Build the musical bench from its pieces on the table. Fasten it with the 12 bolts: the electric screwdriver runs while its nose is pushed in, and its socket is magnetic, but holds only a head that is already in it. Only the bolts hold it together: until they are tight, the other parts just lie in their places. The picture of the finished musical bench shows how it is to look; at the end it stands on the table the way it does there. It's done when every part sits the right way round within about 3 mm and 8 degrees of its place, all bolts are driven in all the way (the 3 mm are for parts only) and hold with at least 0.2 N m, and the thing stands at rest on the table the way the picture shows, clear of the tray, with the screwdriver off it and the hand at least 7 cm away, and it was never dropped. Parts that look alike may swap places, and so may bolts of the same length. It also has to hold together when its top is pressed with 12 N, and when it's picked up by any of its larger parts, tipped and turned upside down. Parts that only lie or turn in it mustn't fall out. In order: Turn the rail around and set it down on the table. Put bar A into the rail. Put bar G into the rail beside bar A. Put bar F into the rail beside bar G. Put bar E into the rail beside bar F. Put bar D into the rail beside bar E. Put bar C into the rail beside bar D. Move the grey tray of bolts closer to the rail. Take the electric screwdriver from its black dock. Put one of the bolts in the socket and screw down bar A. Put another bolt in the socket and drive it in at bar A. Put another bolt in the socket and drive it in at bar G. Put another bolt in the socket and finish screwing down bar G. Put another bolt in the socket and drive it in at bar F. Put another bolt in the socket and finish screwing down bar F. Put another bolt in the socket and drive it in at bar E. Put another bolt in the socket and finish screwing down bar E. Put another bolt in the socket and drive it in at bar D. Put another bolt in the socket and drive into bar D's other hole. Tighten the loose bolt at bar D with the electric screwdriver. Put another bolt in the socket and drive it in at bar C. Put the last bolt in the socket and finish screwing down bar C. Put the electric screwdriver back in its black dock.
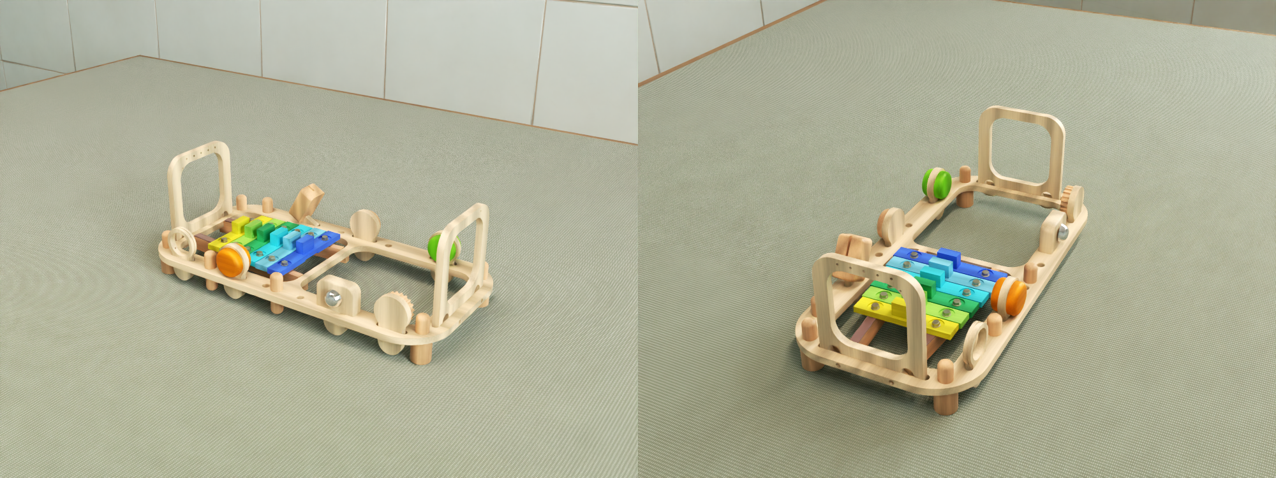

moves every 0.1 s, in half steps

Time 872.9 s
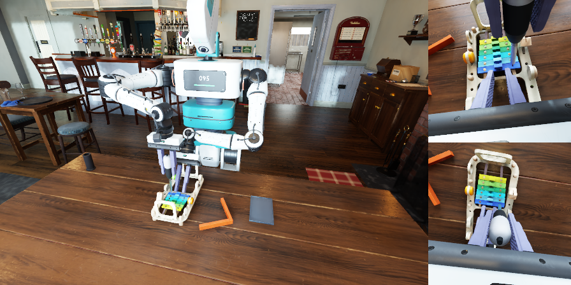C526 R456621430501600499402501520034e393540471 L467651432490578438402502519025e547597460

R500502502
R500502502
R500502500
R500502500
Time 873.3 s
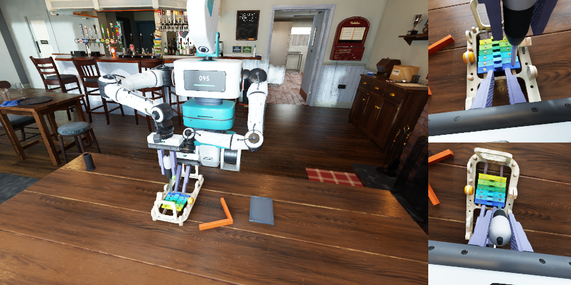C526 R456621431501600499402501520034e393540471 L467651432490578438402502519025e547597460

R500502500
R500502500
hold
R500500498
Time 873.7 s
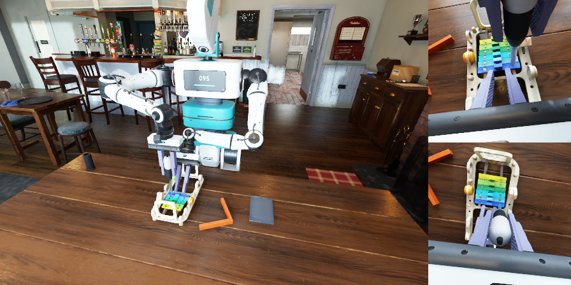C526 R456622431501600499402501520034e393541471 L467651432490578438402502519025e547597460

hold
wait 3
R500500500
R500502500
R498504500
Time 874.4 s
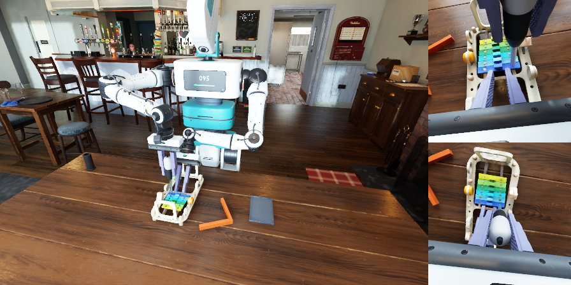C526 R456623431501600499402501520034e393541471 L467651432490578438402502519025e547597460

hold
R500502500
R500502500
R500504500
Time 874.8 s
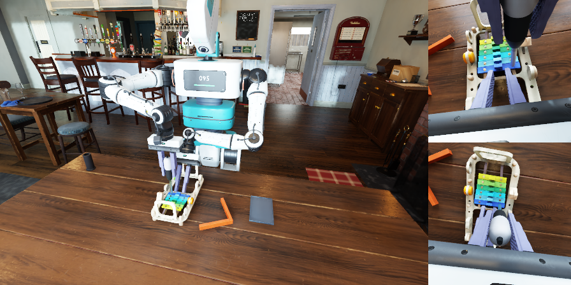C526 R456623431501600499402501520034e393541471 L467651432490578438402502519025e547597460

R500504500
R500504500
R500506500
R500508500
R500510500
hold
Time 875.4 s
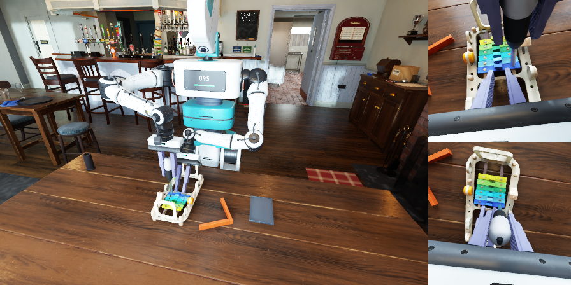C526 R456624431501600499402501520034e394542471 L467651432490578438402502519025e547597460

R500508500
hold
R500510500
hold
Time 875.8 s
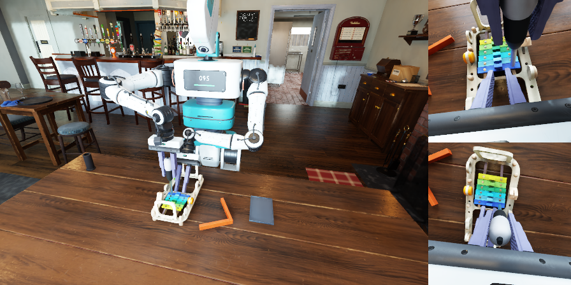C526 R457624431501600499402501520034e394542471 L467651432490578438402502519025e547597460

R498508500
hold
hold
hold
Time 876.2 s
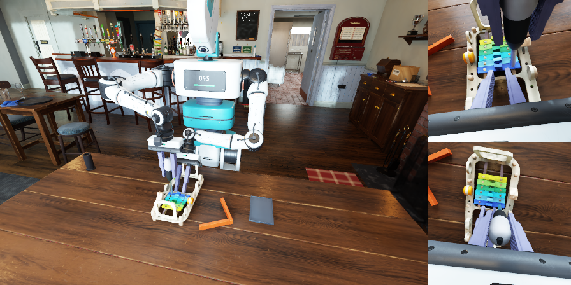C526 R456624431501600499402501520034e394542471 L467651432490578438402502519025e547597460

R500510500
hold
hold
R498508500
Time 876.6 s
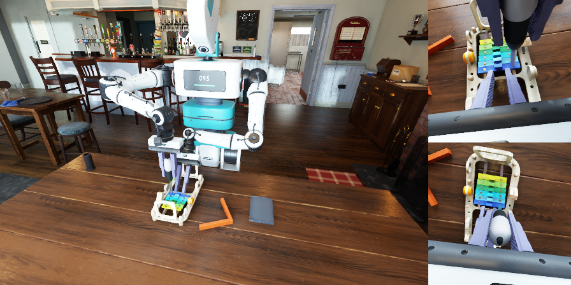C526 R457624431501600499402501520034e394542470 L467651432490578438402502519025e547597460

hold
hold
hold
R500510500
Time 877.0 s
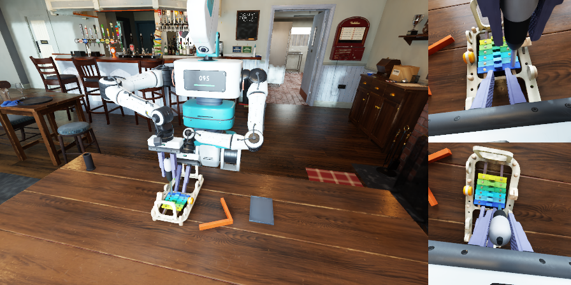C526 R456624431501600499402501520034e394542471 L467651432490578438402502519025e547597460

hold
hold
hold
hold
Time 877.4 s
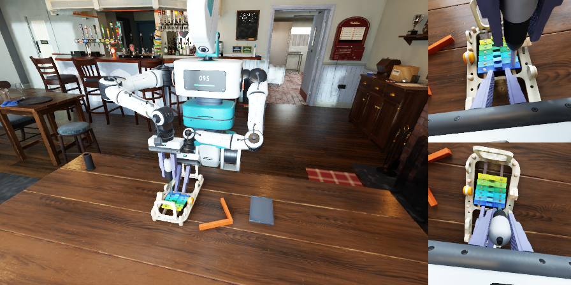C526 R457624431501600499402501520034e394542470 L467651432490578438402502519025e547597460

hold
hold
R500510500
hold
